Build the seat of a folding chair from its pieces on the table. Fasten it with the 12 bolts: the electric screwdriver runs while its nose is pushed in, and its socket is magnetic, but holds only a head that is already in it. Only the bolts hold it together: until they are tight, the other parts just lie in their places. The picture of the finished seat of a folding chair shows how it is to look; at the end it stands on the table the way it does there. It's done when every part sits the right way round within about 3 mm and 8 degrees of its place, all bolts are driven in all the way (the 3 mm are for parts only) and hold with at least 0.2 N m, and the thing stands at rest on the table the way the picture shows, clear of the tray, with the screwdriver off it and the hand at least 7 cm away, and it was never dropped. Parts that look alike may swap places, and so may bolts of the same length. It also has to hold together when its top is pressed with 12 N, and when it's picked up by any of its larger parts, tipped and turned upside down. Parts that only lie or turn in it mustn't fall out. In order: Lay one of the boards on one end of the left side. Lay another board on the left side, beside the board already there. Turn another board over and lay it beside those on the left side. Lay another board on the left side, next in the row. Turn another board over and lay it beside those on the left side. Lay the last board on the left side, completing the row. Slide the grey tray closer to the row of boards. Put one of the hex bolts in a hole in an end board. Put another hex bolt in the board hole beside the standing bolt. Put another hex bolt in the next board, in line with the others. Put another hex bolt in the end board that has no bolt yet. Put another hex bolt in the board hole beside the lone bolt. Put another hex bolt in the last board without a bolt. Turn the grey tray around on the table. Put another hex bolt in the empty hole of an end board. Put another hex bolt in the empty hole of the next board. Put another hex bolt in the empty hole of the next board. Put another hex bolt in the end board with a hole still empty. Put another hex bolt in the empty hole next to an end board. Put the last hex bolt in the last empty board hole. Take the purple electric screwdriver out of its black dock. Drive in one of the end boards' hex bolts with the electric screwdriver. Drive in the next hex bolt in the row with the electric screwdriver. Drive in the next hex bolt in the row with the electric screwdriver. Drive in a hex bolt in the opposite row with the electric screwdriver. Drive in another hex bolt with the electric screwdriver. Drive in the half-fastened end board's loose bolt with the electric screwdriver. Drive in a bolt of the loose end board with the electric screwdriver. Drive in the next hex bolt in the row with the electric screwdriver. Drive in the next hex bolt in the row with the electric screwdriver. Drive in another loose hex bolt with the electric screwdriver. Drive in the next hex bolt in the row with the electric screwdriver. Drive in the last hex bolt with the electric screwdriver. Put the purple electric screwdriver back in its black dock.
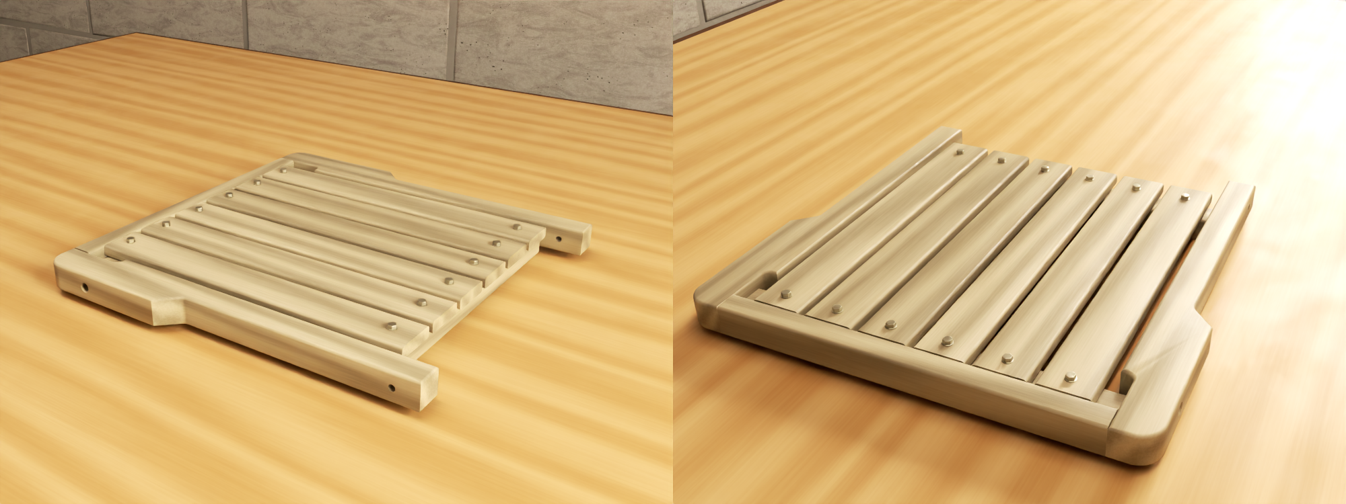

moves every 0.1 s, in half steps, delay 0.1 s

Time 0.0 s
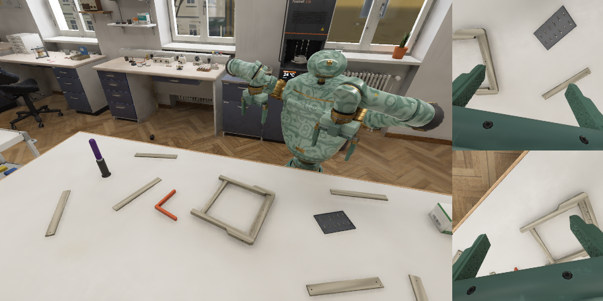C536 R534621486501600501570500429110e512578555 L594614408500600499570500429110e663580411

R502498501 L502498501
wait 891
R499500502 L500500500500500500460
R497506505500504500500 L503506495500502500460
R492512511500508500500 L508514489500502500469
R487522522500516500500 L516526477499504502500
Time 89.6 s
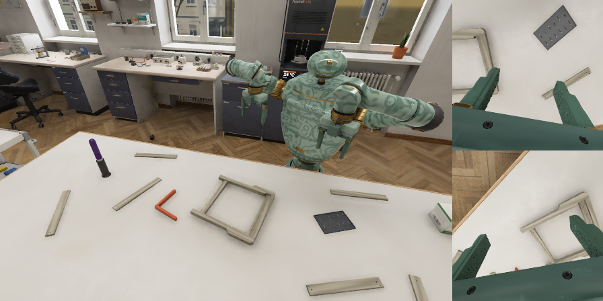C536 R533623487501600501568500427110e511579556 L595616407500600500570500428058e664581410

R480532532500524500500 L524538468499508502500
R470544547500530500500 L535550456499512502500
R460554557500536500500 L542558446499512502500
R458560564500542500500 L546564442499512502500
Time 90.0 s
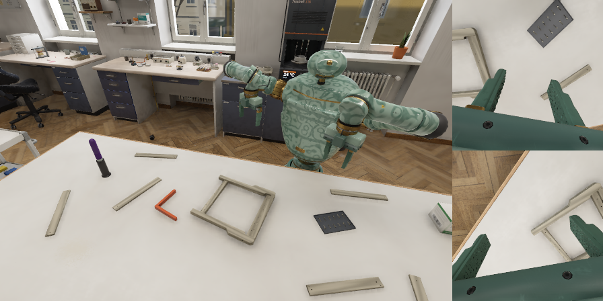C536 R528630495501600500554500416110e507586566 L600624399499600499565500424058e671591407

R457560565500544500500 L548566438499514502500
R456558567502544501500 L547568433498514503500
R455554568502544501500 L544570430498514503500
R456556567500544500500 L544568430497514500500
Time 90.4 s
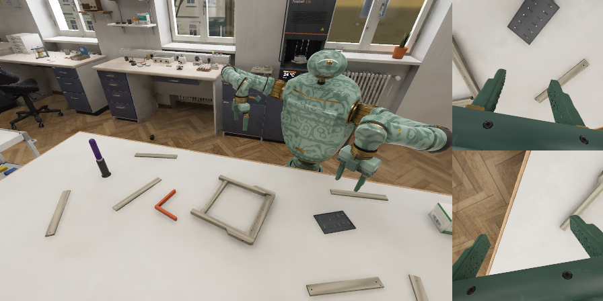C536 R518643509501600500524500403110e506596583 L610639385497600499557501418058e680603405

R457558565500544500500 L544566433497514500500
R457558565502544501500 L546568434498514503500
R455556564502542501500 L547568435498514503500
R456556560500542500500 L545568436496512502500
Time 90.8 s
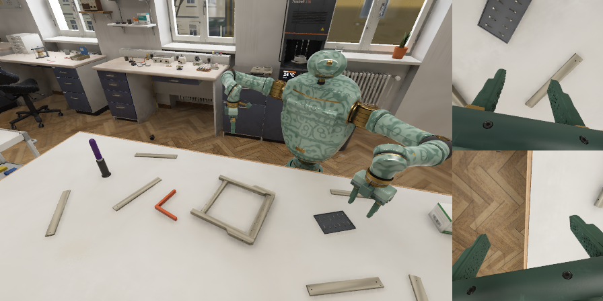C536 R508656523501600500490500400110e509605598 L620654371495600499548501412058e685611406

R458554556500540500500 L539566440498512503500
R464548548502534501500 L540566443498514503500
R473540542502526501500 L541566441498514503500
R484528530499518502500 L543568438496514502500
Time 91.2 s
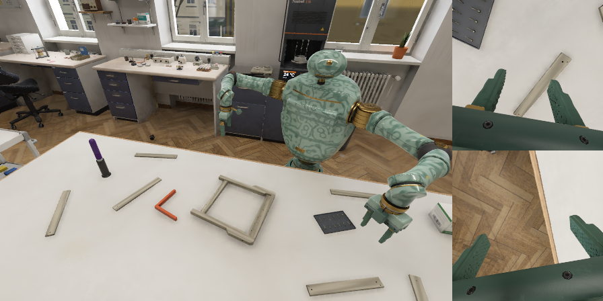C536 R499668535501600500462501408110e513611607 L630671356494600498537501407058e687618406

R489516519499512502500 L544564440496512502500
R496506509 L539554447498510503500
R500502503 L529542455498508503500
L517530468497506500500
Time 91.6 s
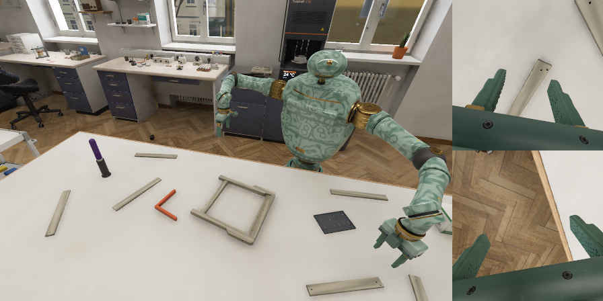C536 R498671538501600499457500410110e514612609 L639683344492600498529501404058e683623406

L510518482497504500500
L503508492
hold
hold
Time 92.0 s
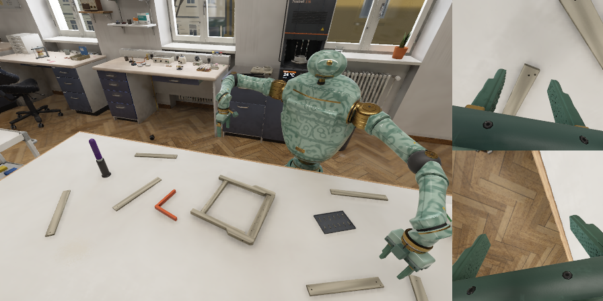C536 R498671538501600500457500410110e514612609 L640686342492600497527500404058e681624405

L500498500
hold
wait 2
B497504497
B491511490
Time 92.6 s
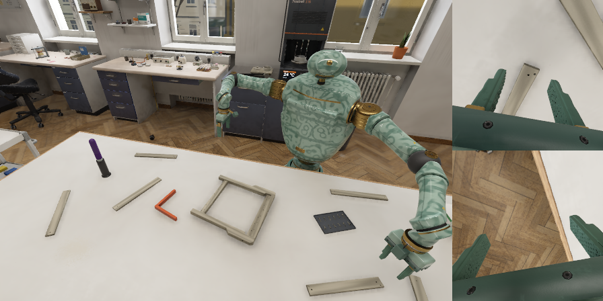C536 R498671538501600500457500410110e515612609 L640686342492600497527500404058e682624405

B484519482
B479526476
B475532472
B472535469
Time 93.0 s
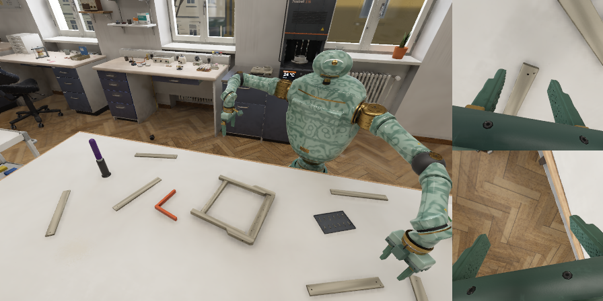C536 R510671545501600499452500412110e533612616 L640686341491600498522500402058e686624401

B471536468
B473533470
B477528475
B483522481
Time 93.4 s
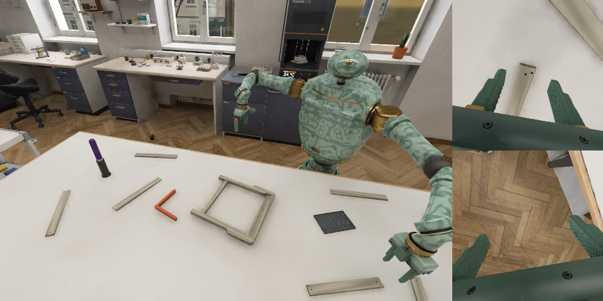C536 R530670554500600499444500417110e558612622 L641686339491600498513500401058e692624395

B490513488
hold
hold
hold
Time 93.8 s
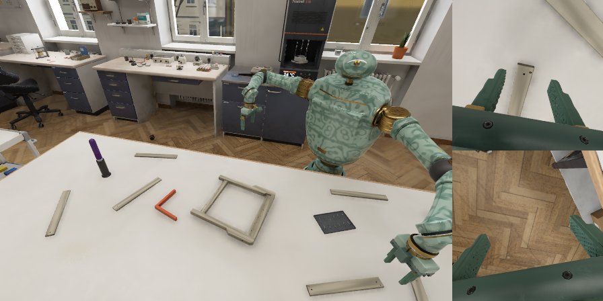C536 R535671557500600499442500419110e564612624 L640686338491600499510500401058e693624394

hold
hold
hold
hold
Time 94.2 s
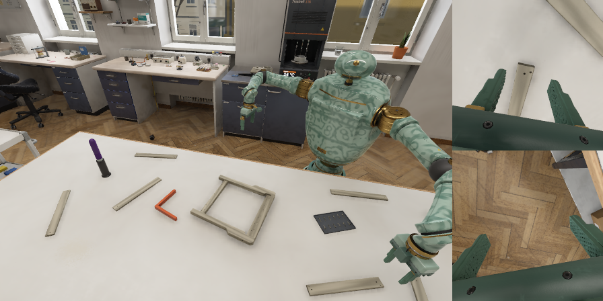C536 R535671556500600499442500419110e564612624 L640686338491600499510500401058e693624394

hold
hold
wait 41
L496504499500500503500
L490510500499500504500
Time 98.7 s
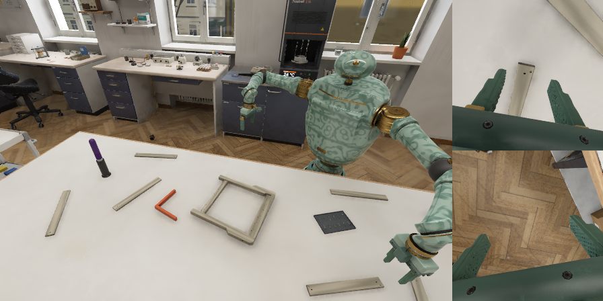C536 R535671556500600499442500419110e564612624 L640686338490600499510500401058e692624394

L480520501498500510500
L468528500499500516500
L462536498498500520500
L458544497497500522500
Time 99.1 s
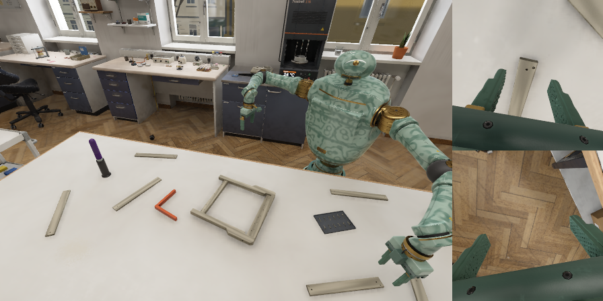C536 R535671556500600499442500419110e564612624 L635691338482598498510500401058e691628394

L462546498498500520500
L465542498499500519500
L475534497498500513500
L484526499497500508500
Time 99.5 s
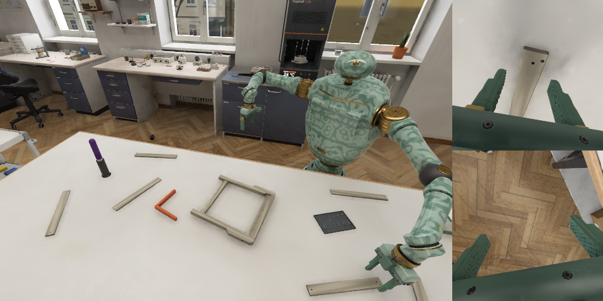C536 R535671556500600499442500419110e564612624 L627701338469595497510501401058e687633395

L492516497
L498508499500500503500
hold
hold
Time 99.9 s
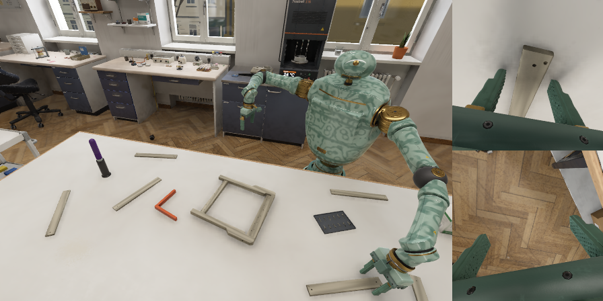C536 R535671556501600499442500419110e564612624 L625704337466594497510500401058e686635396

L501500498
hold
hold
hold
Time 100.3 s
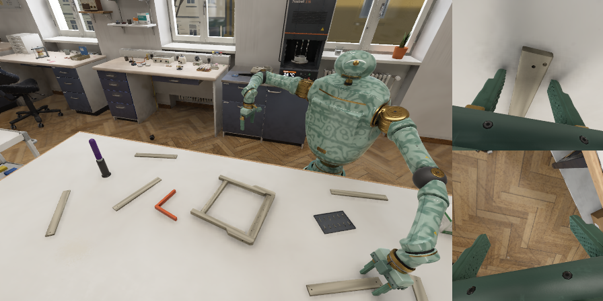C536 R535671556501600499442500419110e564612624 L625704337466594497510500401058e685635396

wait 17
L502498501500500500460
L502498501500500500460
L502498501498500499460
L500500500500500500467
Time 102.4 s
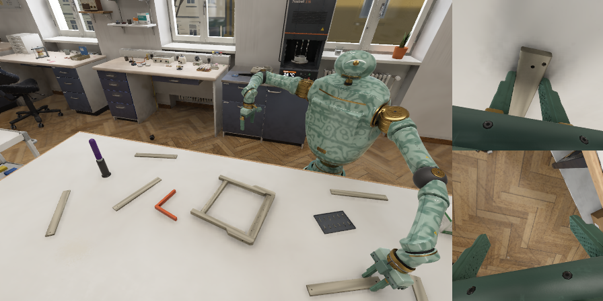C536 R535671556501600499442500419110e564612624 L625704337466594496510500401032e686635396

hold
L499494502
L499484502
L500470507
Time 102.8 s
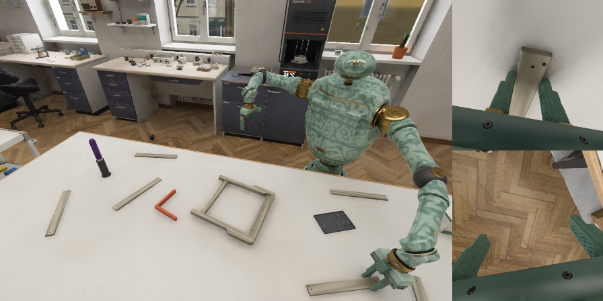C536 R535671556501600499442500419110e564612624 L625703337466594497510500401032e686634396

R502498501500500500460 L499456516503500502500
R502498494500502497460 L492448533508502506500
R501496484497504493460 L483446549515502510500
R503492468496510485478 L475454571521500515500
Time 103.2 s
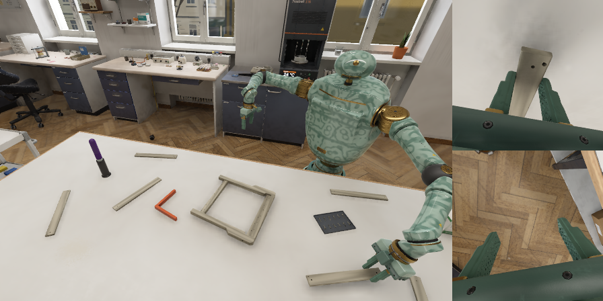C536 R535670554504600498440501420059e563612622 L623691345461592503510508401032e693630395

R508488450494516477500 L473464591526500518500e546486500
R514482427491522467500 L468472605530500521500
R520472409487528459500 L462474610531502522500
R519468399486532454500 L462474610533502523500
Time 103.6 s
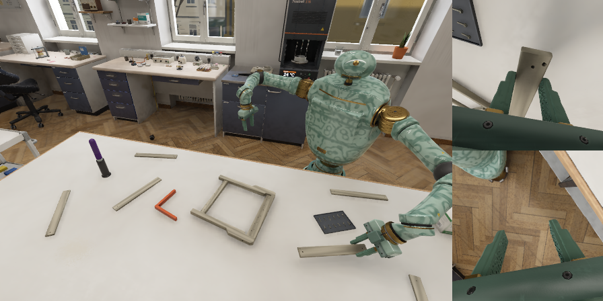C536 R538667540525596491430512430058e555610611 L616686364450585519508526404032e702629395

R514468395485534451500 L462474610533502523500
R514468395484534450500 L464472611533500523500
R514468395484534450500 L465474610531500522500
R513466394484534450500 L463472609531502522500e512504504
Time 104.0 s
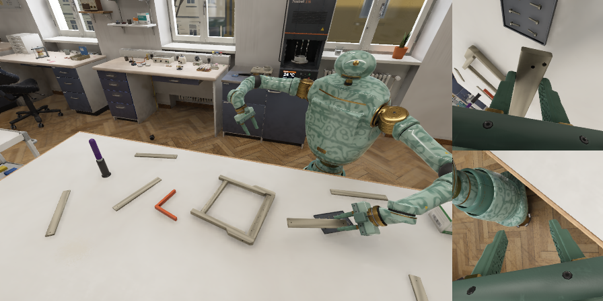C536 R542659515557577469423536448058e548613596 L607680391437567538501550413032e708630397

R512464396484534450500 L463472606533502523500
R510464398484536450500e489530449 L463472606533500523500
R509462396484536450500 L461470609531500522500
R507462395482536449500 L461468609530502523500
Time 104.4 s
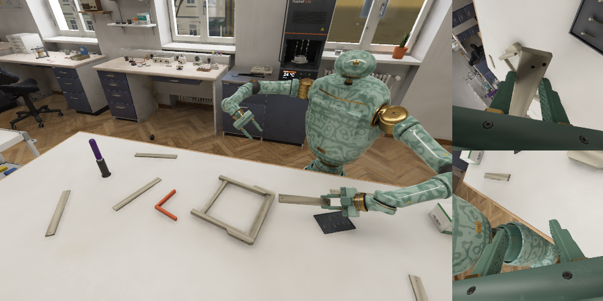C536 R544652495569552449428557461058e545619584 L600675411429549550492566425032e708632397

R503464395483536447500 L463474609530502523500
R502462396485536448500 L463474606531500522500e489556512
R501462401485536451500e502542465 L463472606531500522500e482576522
R498466411486532456500 L464470604531500522500e479590534
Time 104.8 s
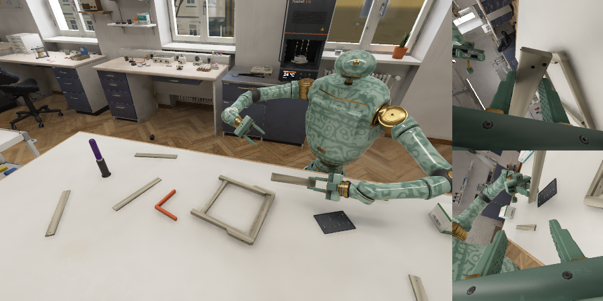C536 R544644473567519428445578470058e545629574 L592670434423525559480579442032e705644400

R497470427488528465500 L465470600530500523500e475594543
R498480447491522472500 L467472596528500522500
R498486464494514481500 L468472595530500521500e467590558
R499490480497508491500 L472474585526500518500
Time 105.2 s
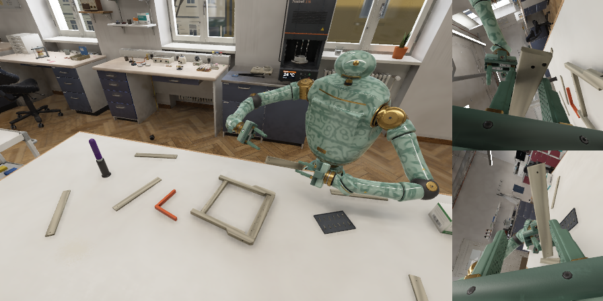C536 R544640460558501418459587472058e546634569 L584663455421499562467585460032e699663410

L478478570523500516500
R500498500 L485482553516500511500
L492488536510500507500
L496494519505500503500
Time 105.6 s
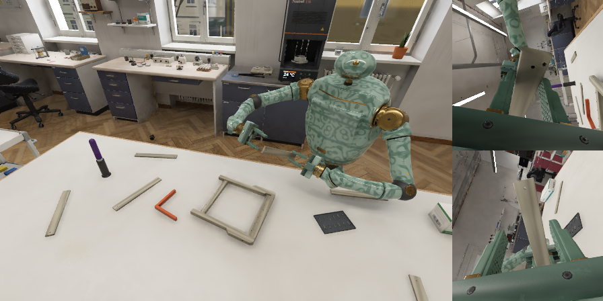C536 R544639459556500417460587472058e546635569 L580660467422483560459587471032e694673420

L500498507
hold
L502498501
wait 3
B500499502
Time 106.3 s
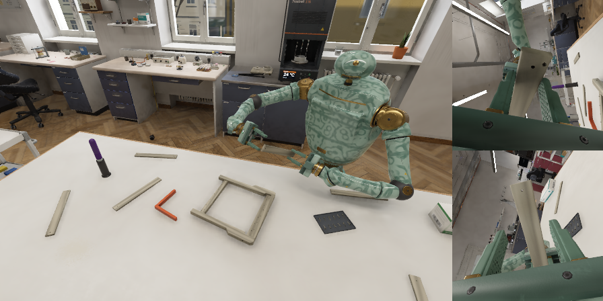C536 R544639459556500417460587472058e546635569 L580660467422483560459587472032e694674420

B501496509
B502491519
B503487529
B504483538
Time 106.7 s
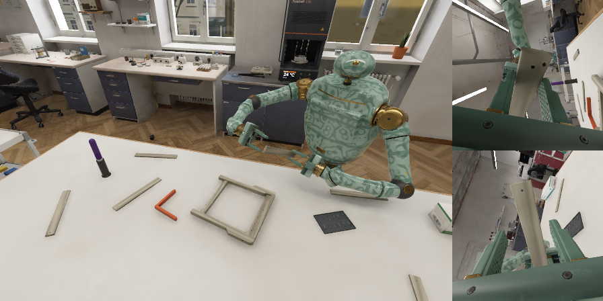C536 R545639455560500420461587470058e542635564 L581660465419483556461587469032e697674424

B506478547
B507474555
B508471563
B509469569
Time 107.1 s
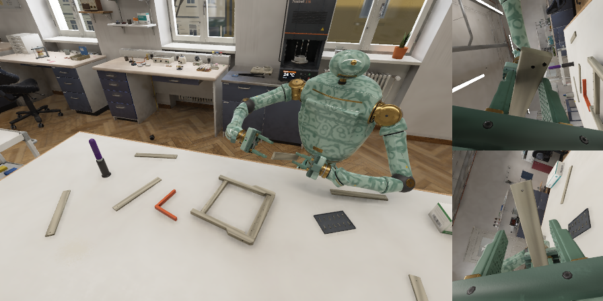C536 R551639442572500431466587464058e530635550 L585660458411483543466587464032e706674435

B509467574
R500500500 B510465577
B511463580
B511462582
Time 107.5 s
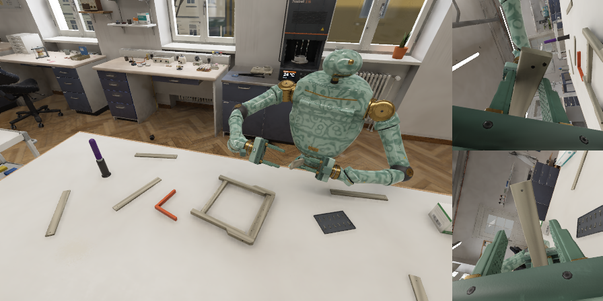C536 R563639425586500450475587458058e518635525 L592659448404483521475587457032e715674454

B511463581
L502498501499500502500 B510464580
B510465578
B510466574
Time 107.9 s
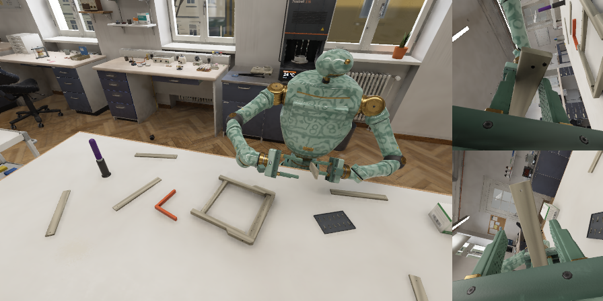C536 R579639411596500472486587453058e512635498 L602659441402483498486586452032e720674476

B509468568
B508471562
B507475555
B505479547
